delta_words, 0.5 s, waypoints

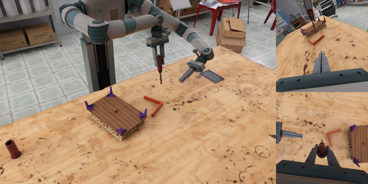R 129 686 1157, 12 98 -18, -83 0 -56, 35. L 289 850 1213, -71 51 -48, -40 27 88, 2. Base. Camera 1684, 0 62 79, 100 0 0

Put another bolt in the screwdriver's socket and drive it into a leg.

R up 1 close 35 L left 78 up 8 near 47 tipaway 3 ccw 6 tipleft 23 close 1 B500500500
